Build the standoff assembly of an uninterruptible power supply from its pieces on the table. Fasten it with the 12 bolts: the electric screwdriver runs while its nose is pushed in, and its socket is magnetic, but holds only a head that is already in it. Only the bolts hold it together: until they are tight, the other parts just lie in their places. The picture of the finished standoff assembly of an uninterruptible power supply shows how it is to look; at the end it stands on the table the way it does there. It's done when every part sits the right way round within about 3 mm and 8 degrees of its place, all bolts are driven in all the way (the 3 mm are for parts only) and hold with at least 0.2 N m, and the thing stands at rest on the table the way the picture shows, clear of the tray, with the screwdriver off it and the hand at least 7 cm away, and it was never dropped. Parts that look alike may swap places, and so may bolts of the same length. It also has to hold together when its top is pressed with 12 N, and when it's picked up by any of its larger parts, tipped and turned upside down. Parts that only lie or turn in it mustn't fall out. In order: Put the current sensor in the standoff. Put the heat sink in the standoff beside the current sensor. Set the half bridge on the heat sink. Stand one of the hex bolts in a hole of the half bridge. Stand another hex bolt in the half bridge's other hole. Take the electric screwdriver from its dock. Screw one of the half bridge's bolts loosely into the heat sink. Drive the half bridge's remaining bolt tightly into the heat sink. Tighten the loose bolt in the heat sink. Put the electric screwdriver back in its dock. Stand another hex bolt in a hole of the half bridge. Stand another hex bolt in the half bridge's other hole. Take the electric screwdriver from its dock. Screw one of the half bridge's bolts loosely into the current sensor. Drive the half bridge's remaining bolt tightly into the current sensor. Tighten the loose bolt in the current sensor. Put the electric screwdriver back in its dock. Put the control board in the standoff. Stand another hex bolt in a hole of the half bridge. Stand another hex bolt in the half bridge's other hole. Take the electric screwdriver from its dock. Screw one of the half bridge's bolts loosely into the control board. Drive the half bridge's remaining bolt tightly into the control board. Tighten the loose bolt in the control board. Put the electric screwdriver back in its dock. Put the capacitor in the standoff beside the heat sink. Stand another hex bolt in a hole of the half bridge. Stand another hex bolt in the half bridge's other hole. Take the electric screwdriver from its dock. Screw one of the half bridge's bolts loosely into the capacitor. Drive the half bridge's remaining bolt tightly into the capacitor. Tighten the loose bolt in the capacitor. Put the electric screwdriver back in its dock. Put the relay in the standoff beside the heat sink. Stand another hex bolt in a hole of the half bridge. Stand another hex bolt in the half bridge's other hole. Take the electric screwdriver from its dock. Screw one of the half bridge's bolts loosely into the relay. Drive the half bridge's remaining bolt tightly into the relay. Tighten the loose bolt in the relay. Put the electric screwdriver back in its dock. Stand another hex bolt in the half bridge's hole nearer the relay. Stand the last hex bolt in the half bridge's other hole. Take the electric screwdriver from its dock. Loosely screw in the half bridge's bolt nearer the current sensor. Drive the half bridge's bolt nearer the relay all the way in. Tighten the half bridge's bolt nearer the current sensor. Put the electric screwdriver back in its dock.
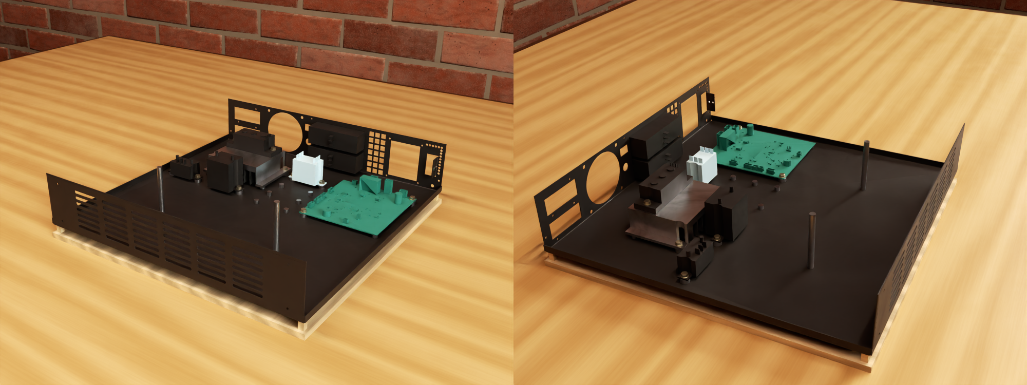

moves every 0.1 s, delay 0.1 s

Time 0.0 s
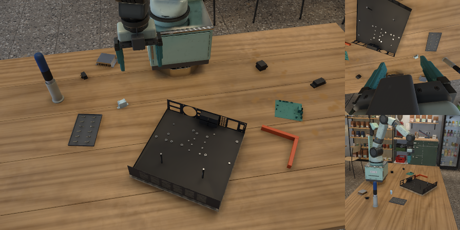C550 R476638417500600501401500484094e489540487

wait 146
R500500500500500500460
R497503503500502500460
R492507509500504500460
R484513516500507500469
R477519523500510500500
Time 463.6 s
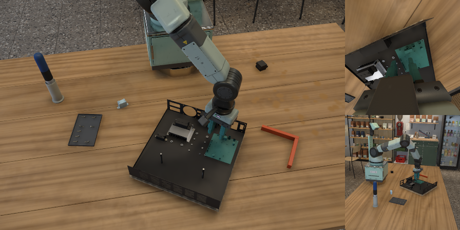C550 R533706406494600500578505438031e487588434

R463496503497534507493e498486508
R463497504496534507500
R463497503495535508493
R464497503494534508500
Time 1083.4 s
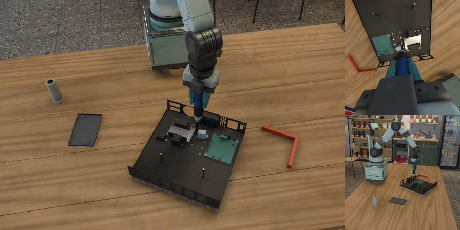C550 R518673412499600501408499540032e495554461

R501499502
hold
R501499502
hold
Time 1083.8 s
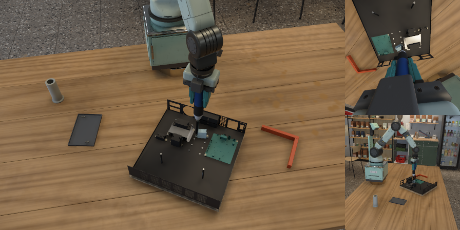C550 R519673412499600501408499540032e495554461

R501499502500500499500
R501499502
R501499502
R501499503
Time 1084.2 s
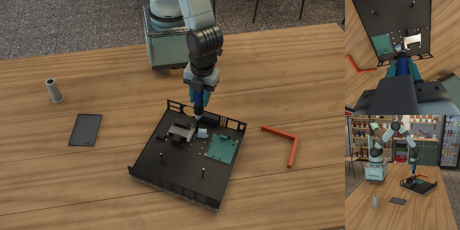C550 R519673413499600500408499540032e496553462

R501499503
R501499502
hold
hold
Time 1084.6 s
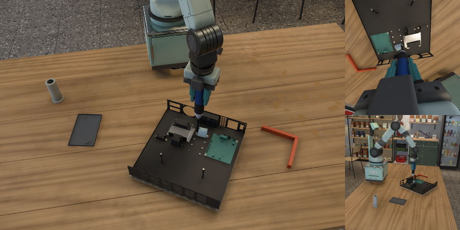C550 R519673414500600501408499540032e495553462

hold
R499499500
hold
R498498501
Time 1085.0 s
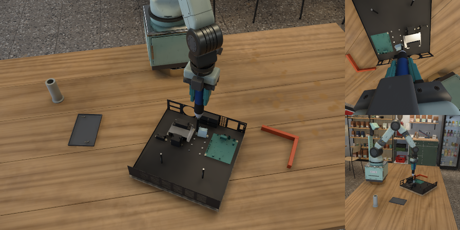C550 R519673414500600501408499540032e495553462

R498497501
R498495501
hold
R499497500
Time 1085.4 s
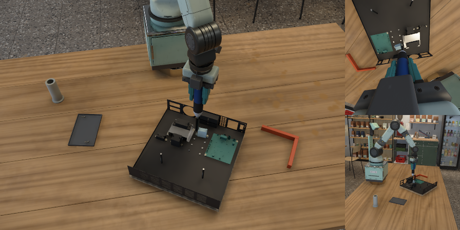C550 R518672415500600501408500540032e495552463

hold
hold
hold
hold
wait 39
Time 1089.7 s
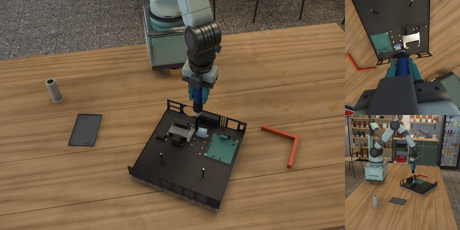C550 R518671415500600501408500540032e495552464

hold
hold
hold
hold
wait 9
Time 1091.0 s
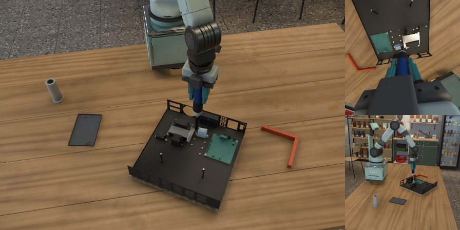C550 R518671415500600501408500540032e495552464

hold
hold
hold
hold
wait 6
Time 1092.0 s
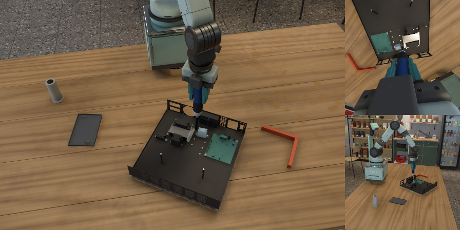C550 R518671415500600501408500540032e495552464

hold
hold
hold
hold
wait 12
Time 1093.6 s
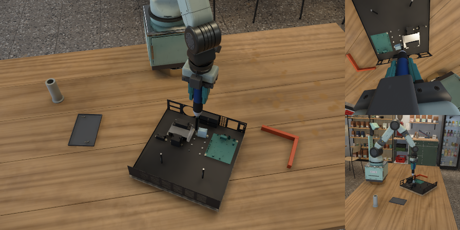C550 R518671415500600501408500540032e495552464

hold
hold
hold
hold
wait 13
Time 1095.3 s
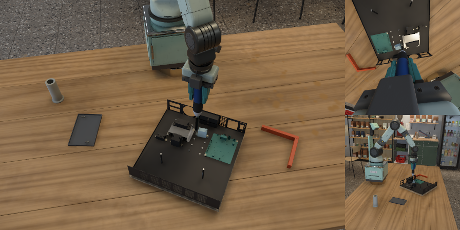C550 R518671415500600501408500540032e495552464

hold
hold
hold
hold
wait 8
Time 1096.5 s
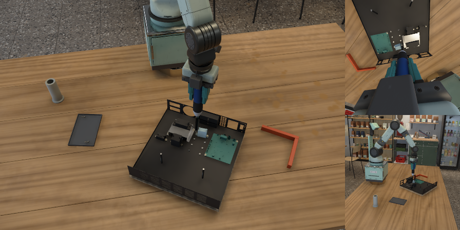C550 R518671415500600501408500540032e495552464

hold
hold
hold
hold
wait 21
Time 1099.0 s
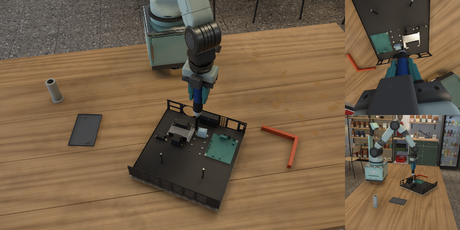C550 R518671415500600501408500540032e495552464

hold
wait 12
R500499499
R499499497
R499499497
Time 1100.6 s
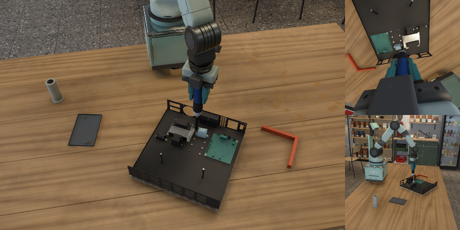C550 R518671415500600501408500540032e495552463

R499499497
R499499497
R499499497
R501500498
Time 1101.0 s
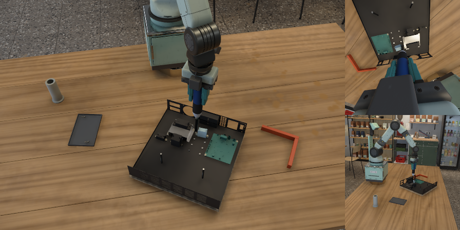C550 R518671413500600501408500540032e494552463

R502502499
hold
R500501500
R499501500
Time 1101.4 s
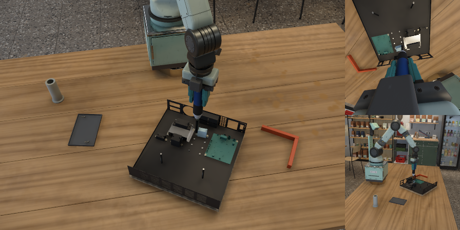C550 R518672413500600501408500540032e495553462

hold
R500500500
R500501500
hold
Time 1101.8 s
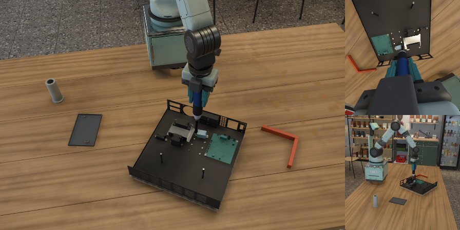C550 R518673413500600501408500540032e495553462

hold
hold
hold
hold
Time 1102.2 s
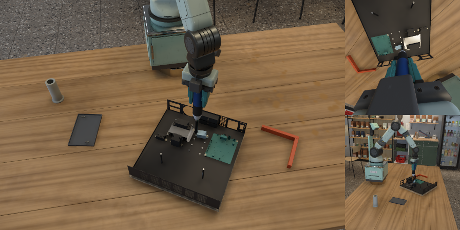C550 R518673413500600501408500540032e495554461

hold
hold
hold
hold
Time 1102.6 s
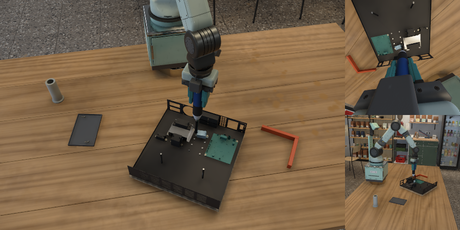C550 R518673413500600501408500540032e495554461

hold
hold
hold
hold
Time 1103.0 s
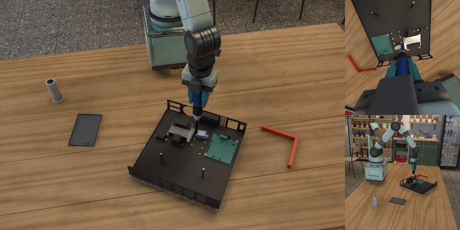C550 R518673413500600501408500540032e495554461

hold
hold
hold
hold
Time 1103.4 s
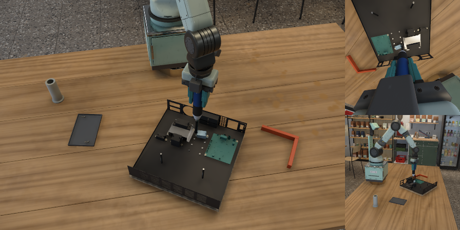C550 R518673413500600501408500540032e495554461

hold
hold
hold
hold
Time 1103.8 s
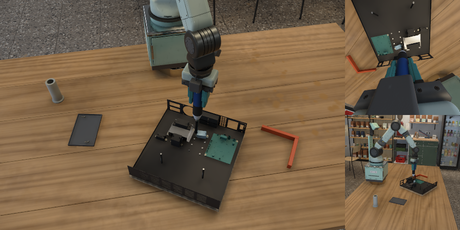C550 R518673413500600501408500540032e495554461

hold
hold
hold
hold
